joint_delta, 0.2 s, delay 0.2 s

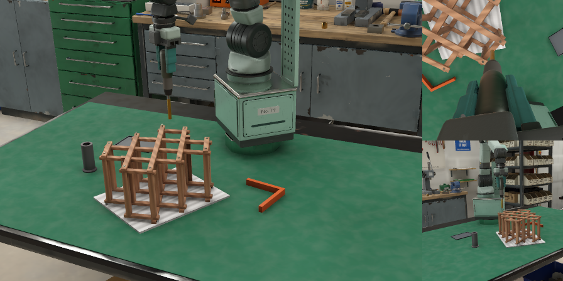R joints -21 7 8 116 -1 57 10, 330 147 368, 1 0 -100, 34 -94 0, 34. Camera 739 1894 896, -27 -88 -40, -95 31 -3

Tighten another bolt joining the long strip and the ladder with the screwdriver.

R524534485467497500462466
